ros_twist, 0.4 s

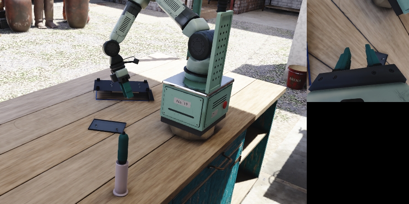R 297 87 862, -43 -9 -90, -77 55 31, 42. Camera -594 1245 1478, 50 -77 -40, -82 -57 8

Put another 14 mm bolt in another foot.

twist: {linear: {x: -0.016, y: 0.068, z: -0.016}, angular: {x: 0.16, y: -0.22, z: 0.68}}
gripper: {position: 0.042}
